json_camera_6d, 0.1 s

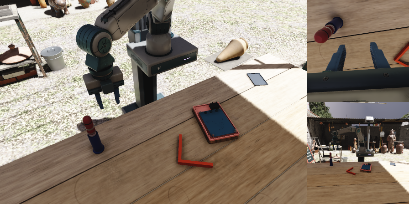R -150 1 641, 0 70 71, 89 -32 32, 46. Base. Camera 688, -2 -72 -69
{"arm": {"position": [-0.150, 0.001, 0.641], "rotation": [-0.448, -0.635, 0.630, 0.894, -0.319, 0.315], "gripper": 0.046}, "base": [0.000, 0.000, 0.000]}

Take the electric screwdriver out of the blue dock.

{"arm": {"position": [-0.196, 0.013, 0.633], "rotation": [-0.411, -0.634, 0.655, 0.912, -0.295, 0.286], "gripper": 0.046}, "base": [0.000, 0.000, 0.000]}
